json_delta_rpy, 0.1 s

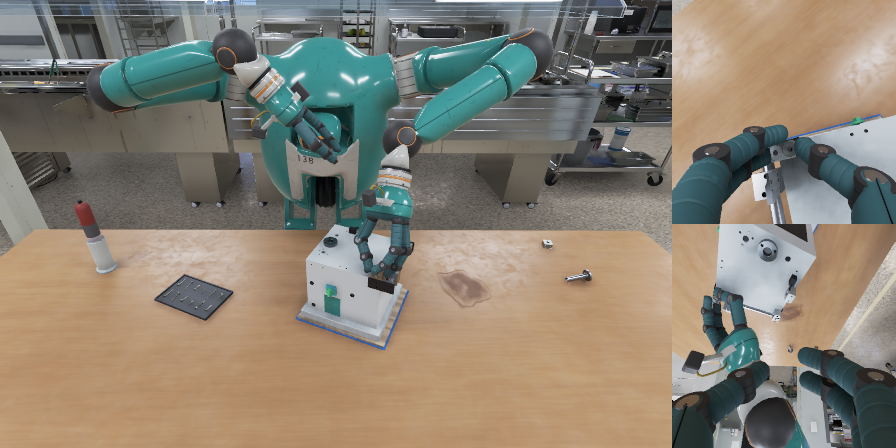R 425 26 342, 1 67 -74, -100 -5 -7, 24, tips 0 -21 145, 12 20 147, -12 21 147. L 562 114 177, 51 -19 -84, -62 -75 -21, 11, tips 0 17 145, 12 -5 145, -12 -16 147. Base. Camera 1094 40 607, -84 0 -54, 0 100 0

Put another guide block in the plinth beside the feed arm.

{"left": {"grip": 0.21, "thumb": {"thumb_x": 0.0, "thumb_y": 3.4, "thumb_z": 0.1}, "index": {"index_x": 0.0, "index_y": -9.2, "index_z": 1.0}, "middle": {"middle_x": 0.0, "middle_y": -3.3, "middle_z": 0.0}}}
